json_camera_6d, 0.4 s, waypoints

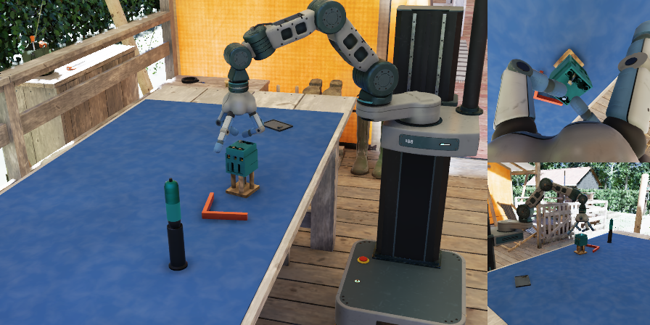R -10 -68 1807, 3 92 40, 85 19 -50, 16, tips 0 -17 127, 124 0 138, 0 17 127, -124 0 138. Base. Camera 823, -3 -92 -40
{"arm": {"position": [-0.010, -0.068, 1.807], "rotation": [0.530, -0.352, 0.772, 0.848, 0.189, -0.496], "gripper": 0.016, "thumb": [0.000, -0.017, 0.127], "index": [0.124, 0.000, 0.138], "middle": [0.000, 0.017, 0.127], "ring": [-0.124, 0.000, 0.138]}, "base": [0.000, 0.000, 0.000]}

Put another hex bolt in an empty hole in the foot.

{"arm": {"position": [-0.010, -0.054, 1.822], "rotation": [0.556, -0.346, 0.755, 0.830, 0.201, -0.520], "gripper": 0.016, "thumb": [0.000, -0.018, 0.127], "index": [0.123, 0.000, 0.138], "middle": [0.000, 0.018, 0.127], "ring": [-0.124, 0.000, 0.139]}, "base": [0.000, 0.000, 0.000]}
